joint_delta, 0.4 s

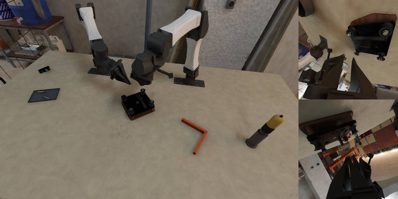R joints 35 -25 152 -15 59 5, 275 -41 119, 36 87 -33, -85 45 27, 3. L joints 35 13 87 69 52 -39, 295 37 150, -23 -59 -77, 93 10 -35, 22. Camera 841 160 618, -68 -11 -73, -17 99 1

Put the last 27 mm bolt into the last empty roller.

R590466533459478531497 L479429578504385388505
